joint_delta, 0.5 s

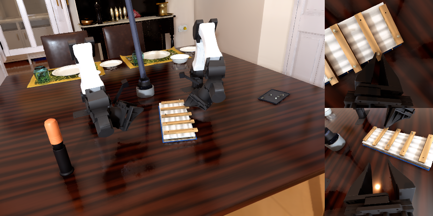R joints 2 28 106 75 35 58, 326 -128 98, -31 81 -50, 94 34 -2, 45. L joints 18 28 99 71 64 48, 293 112 43, -41 -33 -85, -58 82 -4, 14. Camera 1188 -324 542, -84 29 -46, 36 93 -7

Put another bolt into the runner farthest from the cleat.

L450492429562537385500
